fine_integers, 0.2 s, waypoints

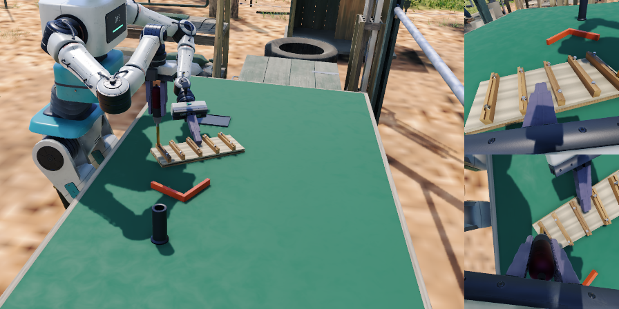R 321 -145 922, 1 1 -100, 99 -11 1, 33. L 450 -72 791, 41 -79 -45, -89 -45 0, 0. Base. Camera 729 -1654 1598, -9 88 -47, 99 13 6
32105,-14513,92222,-23416,-20921,-312,3308,44953,-7158,79066,19537,-11993,12034,0,0,0,0

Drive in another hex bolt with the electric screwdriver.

32184,-14580,91921,-23387,-20919,-87,26,44866,-6968,78092,19747,-12053,11805,1,-1,-3,-1
